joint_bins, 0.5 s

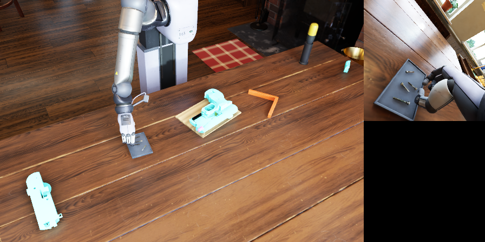R joints 134 25 -31 105 -55 21 42, 453 -431 23, -1 0 -100, 94 -35 -1, 3, tips 14 28 91, 15 51 92, 6 36 62, -8 34 55. Torso joints 689. Base. Camera 1268 -709 884, -64 38 -67, 51 86 1

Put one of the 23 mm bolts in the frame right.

119 129 133 124 129 131 124 8 128 128 128 128 128 128 128 128 128 128 128 128 128 128 128 128
